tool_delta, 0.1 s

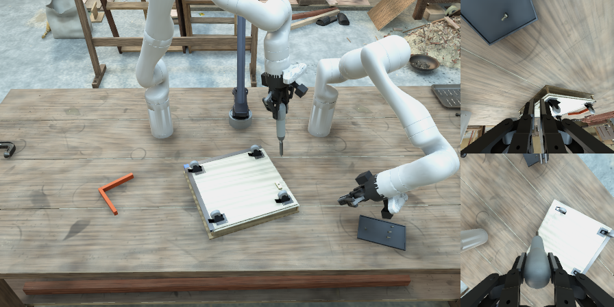R 156 732 972, 13 99 -3, -68 7 -73, 34. L 360 930 775, -52 79 31, -65 -13 -75, 8. Camera 1812, 0 69 73, 100 0 0

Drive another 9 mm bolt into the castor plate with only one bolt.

R450478506496496503490 L511494493507510515501
